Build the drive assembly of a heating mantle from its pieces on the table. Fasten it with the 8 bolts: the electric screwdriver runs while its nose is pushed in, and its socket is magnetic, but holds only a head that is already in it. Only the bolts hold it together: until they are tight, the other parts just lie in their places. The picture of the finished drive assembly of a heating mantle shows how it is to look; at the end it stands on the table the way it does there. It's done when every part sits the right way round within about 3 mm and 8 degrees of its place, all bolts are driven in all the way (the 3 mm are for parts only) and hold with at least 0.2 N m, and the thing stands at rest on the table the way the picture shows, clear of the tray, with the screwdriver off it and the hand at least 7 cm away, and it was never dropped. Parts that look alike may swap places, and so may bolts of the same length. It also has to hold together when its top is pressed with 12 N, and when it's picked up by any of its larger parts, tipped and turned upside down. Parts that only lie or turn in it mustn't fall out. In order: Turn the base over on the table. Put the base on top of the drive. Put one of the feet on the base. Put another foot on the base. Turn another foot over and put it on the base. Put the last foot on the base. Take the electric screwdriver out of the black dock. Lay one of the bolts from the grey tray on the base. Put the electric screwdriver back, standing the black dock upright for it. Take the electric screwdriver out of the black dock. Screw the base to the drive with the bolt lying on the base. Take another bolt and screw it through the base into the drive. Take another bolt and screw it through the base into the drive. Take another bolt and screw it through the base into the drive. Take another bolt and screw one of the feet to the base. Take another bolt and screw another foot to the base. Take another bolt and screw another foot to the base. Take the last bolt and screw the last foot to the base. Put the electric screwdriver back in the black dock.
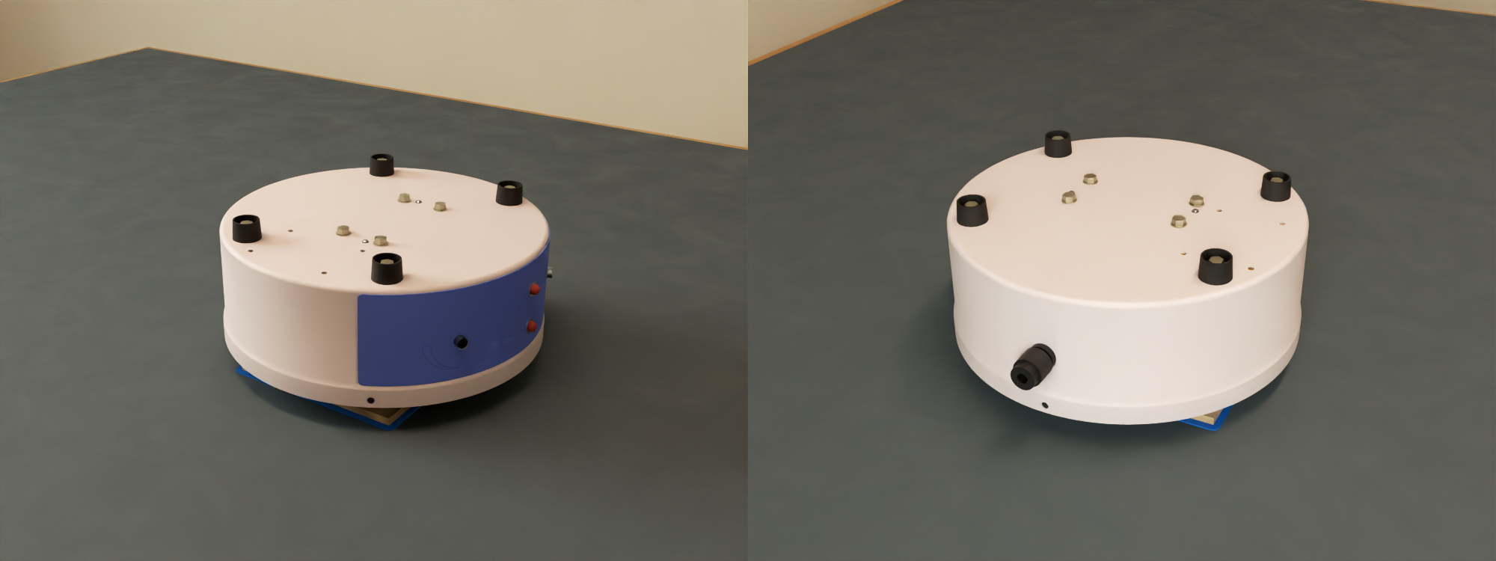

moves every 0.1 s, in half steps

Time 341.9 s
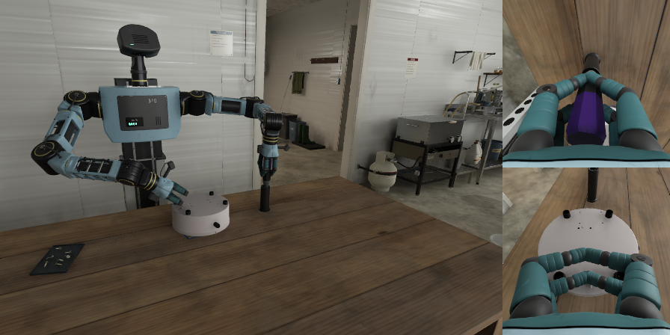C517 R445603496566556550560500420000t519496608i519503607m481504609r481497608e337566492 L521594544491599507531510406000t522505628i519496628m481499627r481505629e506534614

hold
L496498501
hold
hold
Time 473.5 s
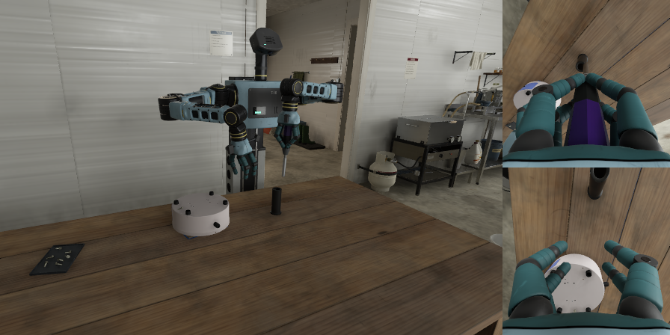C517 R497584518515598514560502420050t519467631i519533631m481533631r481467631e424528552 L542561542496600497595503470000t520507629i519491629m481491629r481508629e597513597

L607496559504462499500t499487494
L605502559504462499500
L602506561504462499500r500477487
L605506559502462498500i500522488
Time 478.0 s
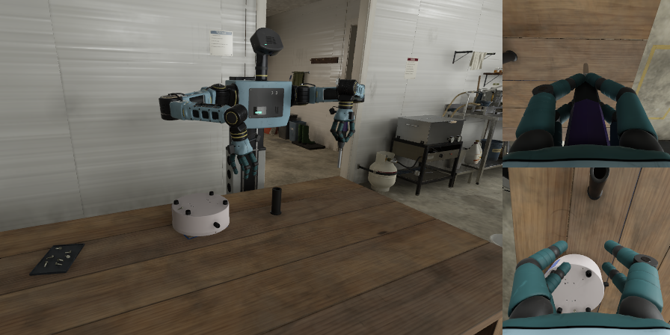C517 R497583518515598514560502420050t519467631i519533631m481533631r481467631e424528552 L605562575501600499589500545000t520506629i519491629m481492629r481508629e637517644

B500490500
B499482500
B499475499
L492496500 B499468499
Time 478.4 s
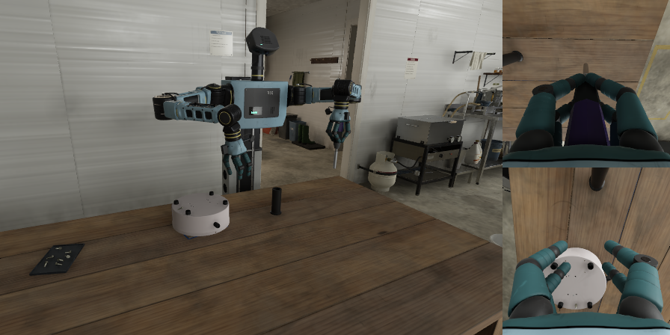C517 R489583515515598514560502420050t519467631i519533631m481533631r481467631e418528549 L597562572501600499589500545000t520506629i519491629m481492629r481508629e631517641

B498462499
B498456500
B498451500
B498446499
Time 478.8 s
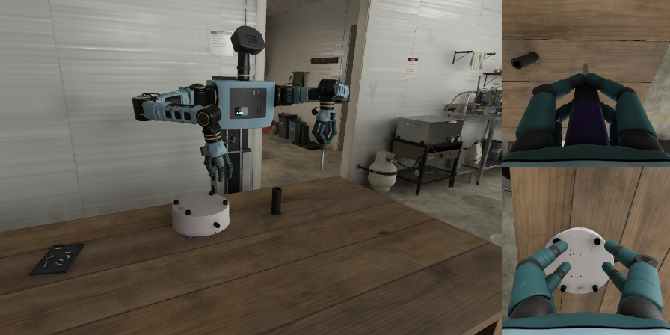C517 R472583507515598514560502420050t519467631i519533631m481533631r481467631e401528542 L580562564501600499589500545000t520506629i519491629m481492629r481508629e614517633

B497442499
B497438499
B498435499
B498432499
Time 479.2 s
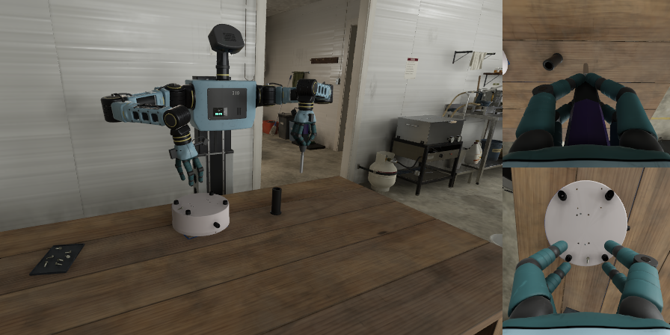C517 R447583496515598514560502420050t519467631i519533631m481533631r481467631e377528532 L555562553501600499589500545000t520506629i519491629m481492629r481508629e591517622

B497431499
B497430499
B497430499
B497431499
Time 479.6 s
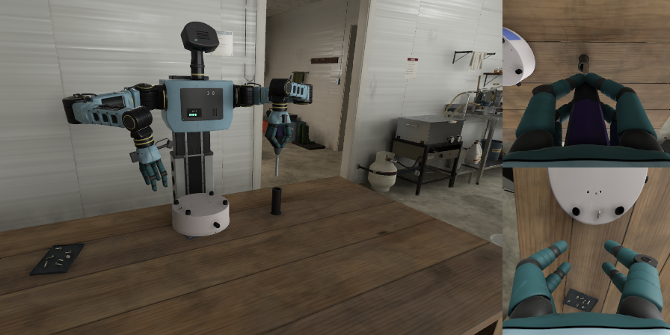C517 R419583484515598514560502420050t519467631i519533631m481533631r481467631e350528520 L527562541501600499589500545000t520506629i519491629m481492629r481508629e564517610

B497433499
B497435499
B497437499
B498441499
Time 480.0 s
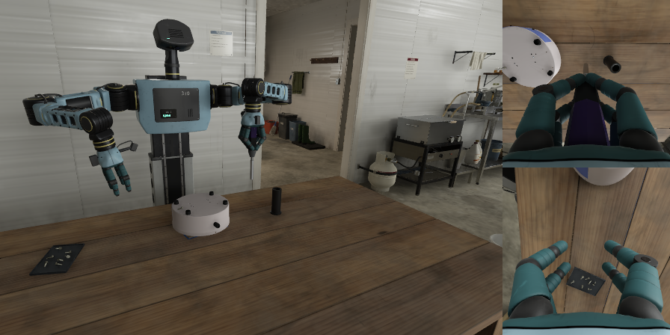C517 R393583474515598514559502420050t519467631i519533631m481533631r481467631e324528509 L502562529501600499590500544000t520506629i519491629m481492629r481508629e538517599

B498446499
B498451499
B498456499
B499461499
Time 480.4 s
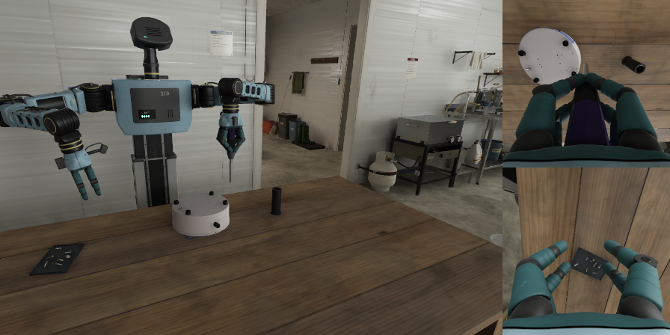C517 R374584465515598514559502419050t519467631i519533631m481533631r481467631e304528501 L483562521501600499590499544000t520506629i519491629m481492629r481508629e518517590

B499468500
B499475500
B499482500
B499488500
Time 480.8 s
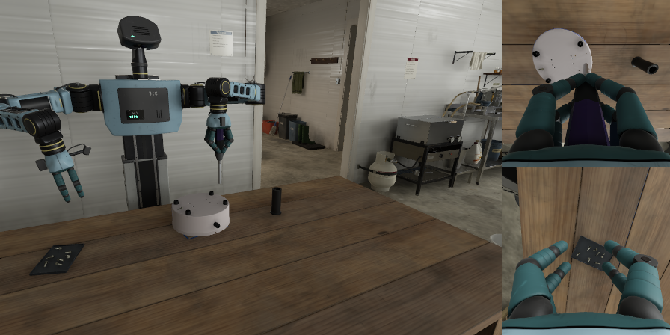C517 R365584461515598514559502419050t519467631i519533631m481533631r481467631e294528496 L474562517501600499590499544000t520506629i519491629m481492629r481508629e508517585

hold
hold
hold
hold
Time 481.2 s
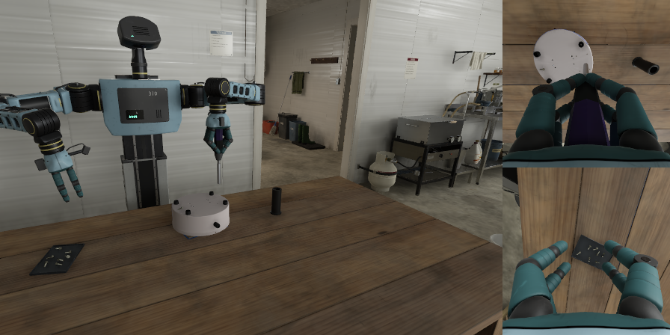C517 R365583462515598514559502419050t519467631i519533631m481533631r481467631e293528496 L474562517501600499590500544000t520506629i519491629m481492629r481508629e507517585

hold
hold
hold
hold
